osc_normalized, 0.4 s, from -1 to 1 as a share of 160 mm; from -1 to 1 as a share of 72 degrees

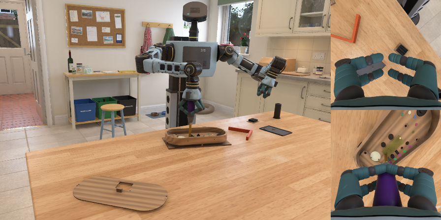R 555 -229 900, 2 -1 -100, 76 64 1, 0, tips 19 -5 106, 19 6 105, -19 14 108, -19 -13 108. L 402 291 933, -17 -30 -94, -86 50 0, 8, tips 19 12 109, 19 -12 109, -19 -12 109, -19 12 109. Base. Camera 1630 -737 1228, -91 32 -25, 33 94 2

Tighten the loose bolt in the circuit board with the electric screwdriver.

[0.000, 0.000, 0.000, 0.000, 0.000, 0.000, 1.00, 0.000, 0.000, 0.000, 0.000, 0.000, 0.000, 0.000, 0.000, 0.000, 0.000, 0.000, 0.000, 0.000, 0.000, 0.000, 0.000, 0.000, 0.000, 0.86, 0.000, 0.000, 0.000, 0.000, 0.000, 0.000, 0.000, 0.000, 0.000, 0.000, 0.000, 0.000, 0.000, 0.000, 0.000]
